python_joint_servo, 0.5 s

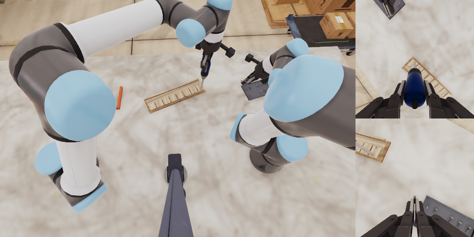R joints -30 -14 146 132 68 109, 421 -372 89, 19 32 -93, 67 -74 -12, 2. L joints 46 27 76 102 90 -69, 431 -157 218, 0 1 -100, -91 42 0, 36. Camera -100 -3 841, 41 -2 -91, -6 -100 0
right.servo_j([-0.525, -0.243, 2.551, 2.310, 1.195, 1.904])
right.gripper.move(0.002)
left.servo_j([0.805, 0.466, 1.321, 1.783, 1.577, -1.200])
left.gripper.move(0.036)

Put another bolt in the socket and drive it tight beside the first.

right.servo_j([-0.569, -0.265, 2.595, 2.168, 0.929, 1.496])
right.gripper.move(0.000)
left.servo_j([0.805, 0.467, 1.330, 1.795, 1.578, -1.200])
left.gripper.move(0.026)
